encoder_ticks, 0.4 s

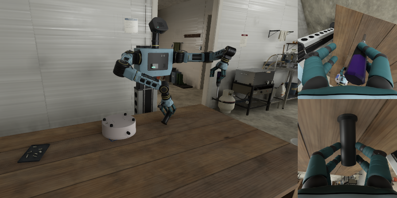R joints 81 37 -107 100 -86 56 37, 421 -65 837, -11 31 -94, -93 -36 -1, 29, tips 19 -21 130, 19 25 131, -19 26 131, -19 -21 131. L joints 83 75 -70 95 -74 115 41, 398 382 1068, -29 -18 -94, 91 24 -33, 49, tips 21 32 131, 19 -34 131, -19 -34 131, -19 40 131. Torso joints 720. Base. Camera 1413 -734 1320, -85 43 -30, 45 89 2
2965,2472,829,3181,1070,2682,2469,29,19,-21,130,19,25,131,-19,26,131,-19,-21,131,2997,2898,1253,3130,1209,3362,2519,49,21,32,131,19,-34,131,-19,-34,131,-19,40,131,720,0,0,2048

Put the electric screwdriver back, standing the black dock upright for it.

2904,2524,899,3106,1249,2739,2155,14,19,2,121,19,-7,117,-19,-8,115,-19,12,113,2997,2901,1254,3135,1210,3361,2519,52,19,33,131,19,-33,131,-19,-34,131,-19,34,131,720,0,0,2048
